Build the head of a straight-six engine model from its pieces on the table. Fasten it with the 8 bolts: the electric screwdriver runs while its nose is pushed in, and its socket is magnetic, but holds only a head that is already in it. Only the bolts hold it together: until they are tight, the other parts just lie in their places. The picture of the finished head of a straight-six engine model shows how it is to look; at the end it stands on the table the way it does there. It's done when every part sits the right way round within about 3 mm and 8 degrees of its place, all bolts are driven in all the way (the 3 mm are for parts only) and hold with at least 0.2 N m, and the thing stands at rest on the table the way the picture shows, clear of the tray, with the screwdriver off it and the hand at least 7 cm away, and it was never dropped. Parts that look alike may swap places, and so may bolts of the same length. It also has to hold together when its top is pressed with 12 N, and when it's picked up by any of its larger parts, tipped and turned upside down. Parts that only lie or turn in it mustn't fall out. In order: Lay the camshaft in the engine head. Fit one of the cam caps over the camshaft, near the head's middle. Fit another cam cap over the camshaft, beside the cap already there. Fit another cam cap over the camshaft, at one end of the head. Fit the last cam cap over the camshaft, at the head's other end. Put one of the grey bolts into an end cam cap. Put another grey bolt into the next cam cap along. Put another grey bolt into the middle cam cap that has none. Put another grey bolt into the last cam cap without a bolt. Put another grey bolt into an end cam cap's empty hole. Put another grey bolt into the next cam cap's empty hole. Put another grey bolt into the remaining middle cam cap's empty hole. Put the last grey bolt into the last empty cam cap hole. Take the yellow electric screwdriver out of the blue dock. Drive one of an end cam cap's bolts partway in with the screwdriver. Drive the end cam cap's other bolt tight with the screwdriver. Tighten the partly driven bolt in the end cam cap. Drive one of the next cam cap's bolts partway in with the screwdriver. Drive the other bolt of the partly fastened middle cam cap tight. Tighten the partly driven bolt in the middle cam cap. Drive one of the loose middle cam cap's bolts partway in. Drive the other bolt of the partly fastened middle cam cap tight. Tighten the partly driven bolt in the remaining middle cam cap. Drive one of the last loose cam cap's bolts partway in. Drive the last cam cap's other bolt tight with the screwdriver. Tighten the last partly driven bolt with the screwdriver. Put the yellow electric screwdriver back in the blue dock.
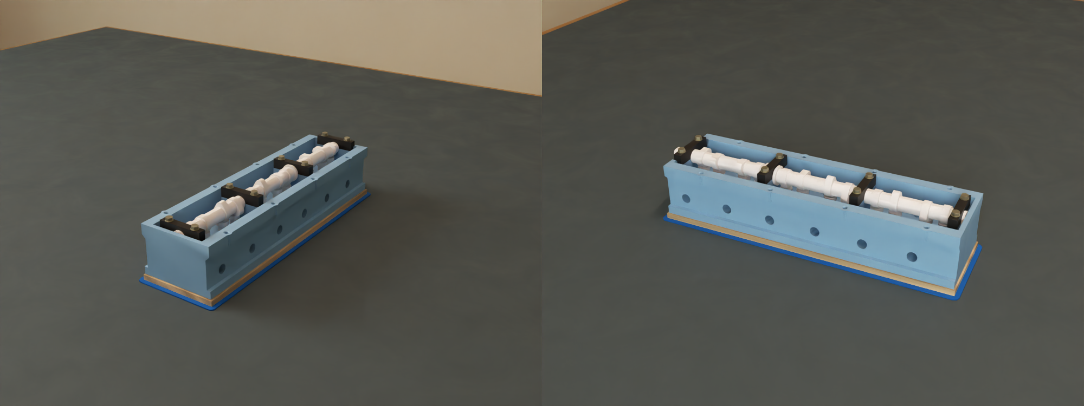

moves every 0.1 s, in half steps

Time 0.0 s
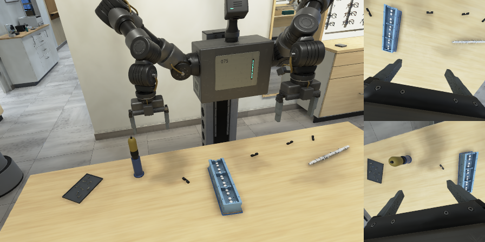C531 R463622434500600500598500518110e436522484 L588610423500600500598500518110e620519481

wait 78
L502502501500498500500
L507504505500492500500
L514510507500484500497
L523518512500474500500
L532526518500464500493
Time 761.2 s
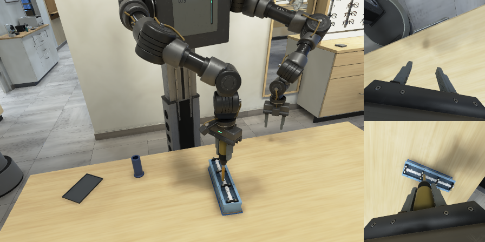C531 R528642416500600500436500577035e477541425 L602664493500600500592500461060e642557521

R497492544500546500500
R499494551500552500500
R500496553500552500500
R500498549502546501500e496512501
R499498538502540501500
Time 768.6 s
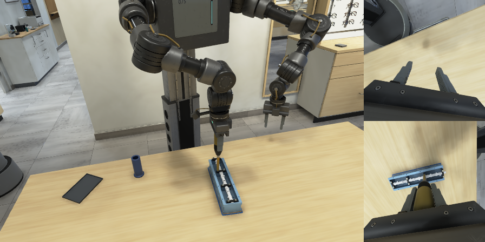C531 R526645433500600500490500599035e473547425 L602664493500600500592500461060e642558521

hold
hold
hold
hold
hold
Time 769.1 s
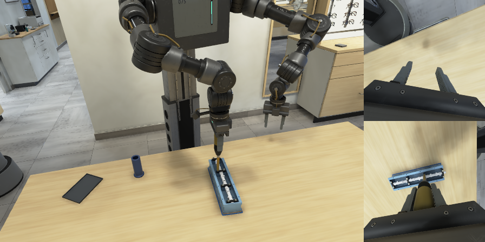C531 R526645433500600500490500599035e473547425 L602664492500600500592500461060e642558521

hold
R500500500
R500502500
R500506500
hold
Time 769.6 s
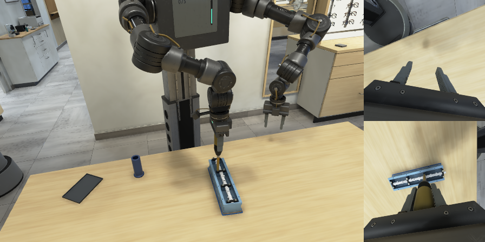C531 R526645433499600500490500599035e473547425 L602664493500600500592500461060e642557521

R500506500
R500506500
hold
hold
hold
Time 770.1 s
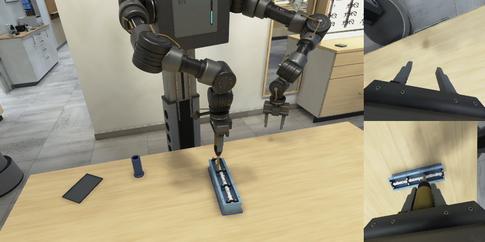C531 R526645433499600500490500599035e474547425 L602664493500600500592500461060e642558521

hold
hold
hold
hold
R498506499
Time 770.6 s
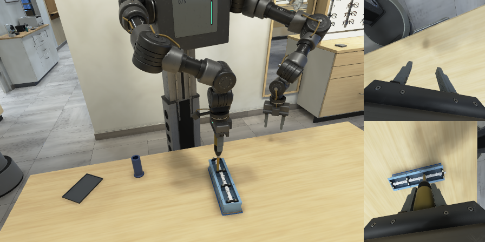C531 R526645433499600500490500599035e474547425 L602664493500600500592500461060e642558521

hold
hold
hold
hold
hold
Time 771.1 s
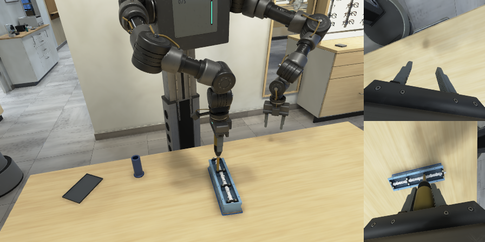C531 R526645433500600500490500599035e473547425 L602664493500600500592500461060e642558521

hold
hold
hold
R500506500
hold
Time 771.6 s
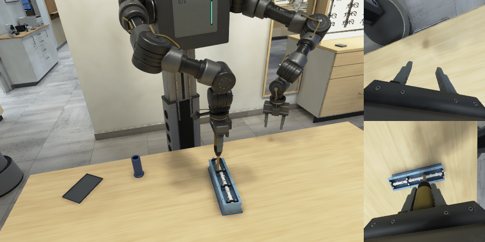C531 R526645433500600500490500599035e473547425 L602664493500600500592500461060e642558521

hold
hold
R500506500
hold
R498508499
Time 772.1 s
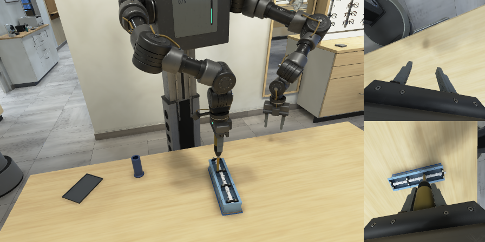C531 R526646433499600500490500599035e474547425 L602664493500600500592500461060e642558521

hold
hold
R500506500
hold
hold
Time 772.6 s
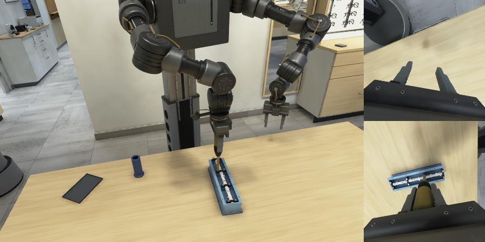C531 R526646433499600500490500599035e473548426 L602664493500600500592500461060e642558521

hold
hold
R500504500
R501502498
R501500498
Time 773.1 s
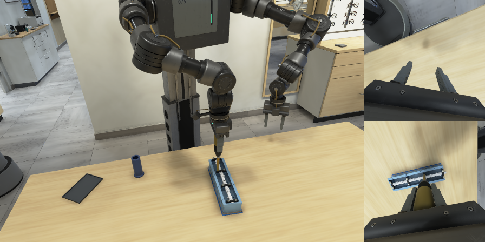C531 R526646433499600500490500599035e474547426 L602664493500600500592500461060e642558521

R499500497
hold
hold
hold
R500502500
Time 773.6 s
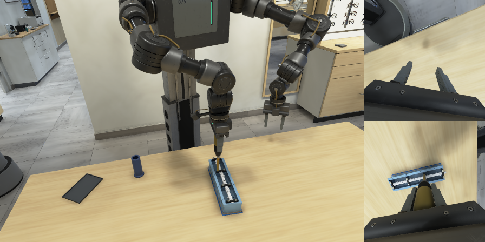C531 R526646433500600500490500599035e473547425 L602664493500600500592500461060e642557521

hold
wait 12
R500500500
R500498500
R500494500
R502486501
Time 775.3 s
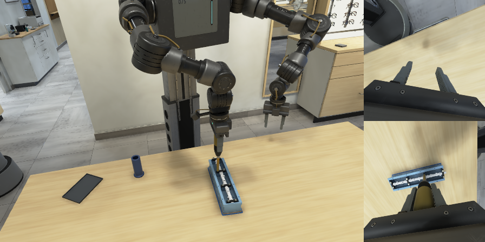C531 R526646433500600500490500599035e473547425 L602664492500600500592500461060e642558521

R508480501
R518476502
R528480504
R535486504
R533492503
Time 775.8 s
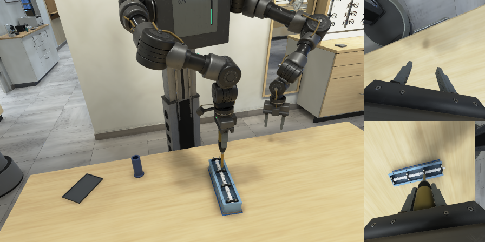C531 R531641434500600500490500599035e477545426 L602664493500600500592500461060e642557521

R525496500
hold
R502498501
hold
hold
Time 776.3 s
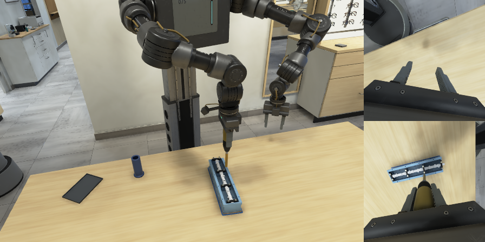C531 R534641434500600500490500599035e480545427 L602664492500600500592500461060e642557521

hold
hold
hold
hold
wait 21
R497500501
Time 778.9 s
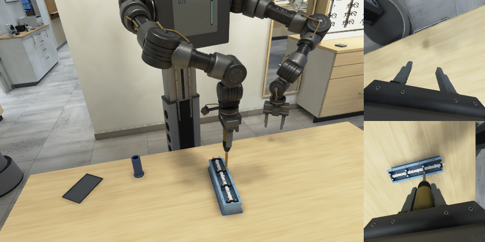C531 R534641434500600500490500599035e480545427 L602664492500600500592500461060e642558521

R496502501
R494506500
R493506502
R491506501
R493506502
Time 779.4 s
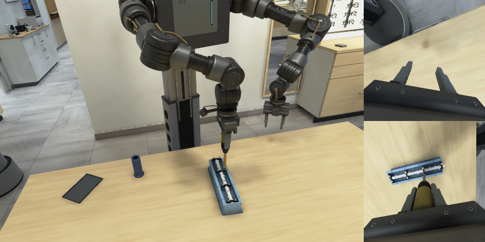C531 R533643434500600500490500599035e479546427 L602664492500600500592500461060e642558521

R496506501
R499504502
R500502500
R500502500
R500502500
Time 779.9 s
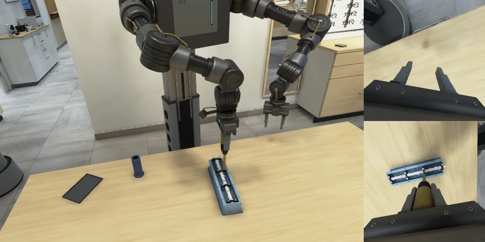C531 R532645434500600500490500599035e479547427 L602664492500600500592500461060e642557521

R499500502500506500500
R499500502500520500500
R500498500500534500500
R500498500500540500500
R500498500500540500500
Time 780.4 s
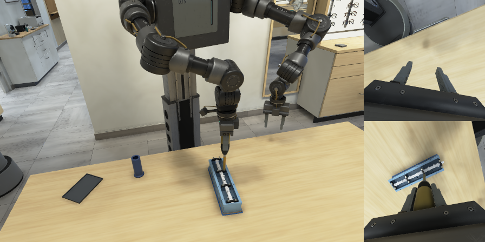C531 R532645434500600500514500599035e478549428 L602664492500600500592500461060e642558521

R500498500500540500500e498504499
R499498502500540500500
R499500502500538500500
R500500500500532500500
R500498500500518500500
